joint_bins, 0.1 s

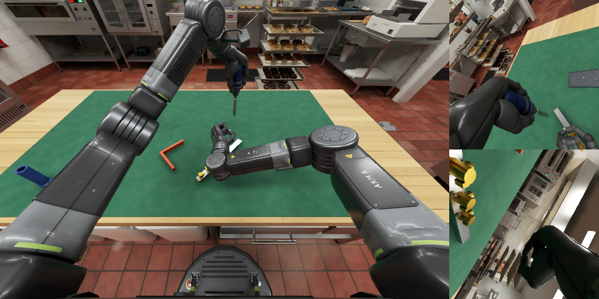R joints 82 11 -109 96 -8 -91 26, 582 -28 159, 75 -65 -15, 66 75 2, 0, tips 17 40 105, 19 53 107, 7 44 66, -10 42 58, -21 41 53. L joints 88 0 -43 59 55 -87 0, 619 -39 332, 2 0 -100, -72 69 -1, 25, tips 16 -26 124, 23 -66 125, 7 -65 125, -10 -43 56, -22 -42 50. Torso joints 264. Base. Head 0 46. Camera 107 0 589, 65 0 -76, 0 -100 0

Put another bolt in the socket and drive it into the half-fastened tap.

128 127 126 126 125 129 127 1 128 128 128 128 128 128 128 128 128 128 128 128 128 128 128 126 127 128 134 128 126 132 26 128 128 128 128 128 128 128 128 128 128 128 128 128 128 128 128 128 128 128 128 128
